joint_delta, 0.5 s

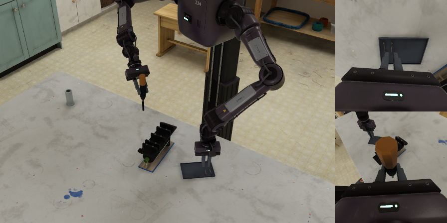R joints 48 60 -83 116 -27 -3 50, 401 -41 244, 20 73 -65, 97 -26 0, 28. L joints 21 62 -61 87 -51 -24 -28, 348 369 41, 0 0 -100, 81 -59 0, 12. Torso joints 890. Base. Camera 1302 1258 1332, -50 -62 -61, -78 62 1

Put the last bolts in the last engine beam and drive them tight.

R482652520468496671430473 L500499500500500500500500 B500500500
